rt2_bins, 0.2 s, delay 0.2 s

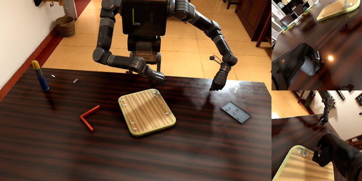R 403 114 106, 5 13 -99, -31 94 11, 6, tips 17 32 107, 18 62 108, 7 44 74, -10 40 66, -22 40 59. L 300 467 13, 5 -17 -98, -91 39 -11, 0, tips 18 -38 106, 19 -50 108, 7 -45 63, -10 -43 56, -22 -42 51. Base. Camera 1337 80 943, -73 -8 -68, -10 100 -1

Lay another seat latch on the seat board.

0 128 128 128 128 128 128 240 128 128 128 128 128 128 128 128 128 128 128 128 128 128 128 128 127 127 104 140 138 255 128 128 128 128 128 128 128 128 128 128 128 128 128 128 128 128 128 128
